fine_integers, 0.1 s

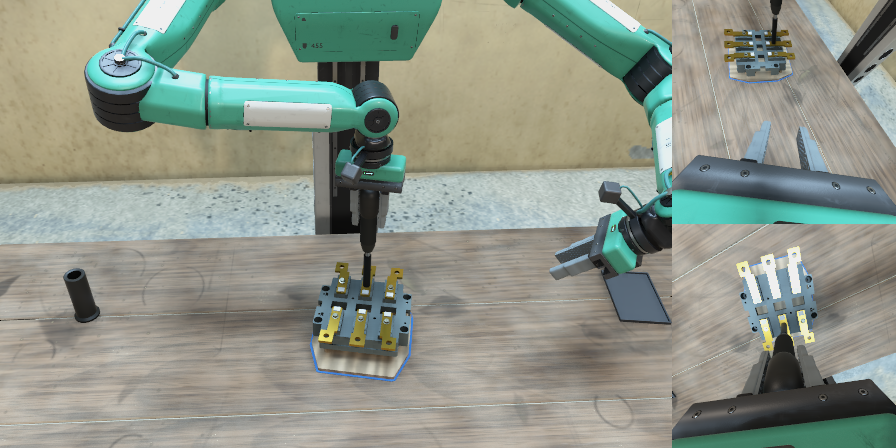R 436 5 235, 1 0 -100, -26 -97 0, 35. L 545 315 210, -35 -60 -72, -87 49 1, 36. Camera 1298 -93 864, -80 4 -60, 5 100 0
43575,496,23519,-31148,4051,-119,3512,54462,31527,20993,12270,-20923,4855,3573

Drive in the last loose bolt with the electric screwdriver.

43486,-188,24822,-30989,4032,-76,43,54513,31551,20954,12272,-20940,4864,3573
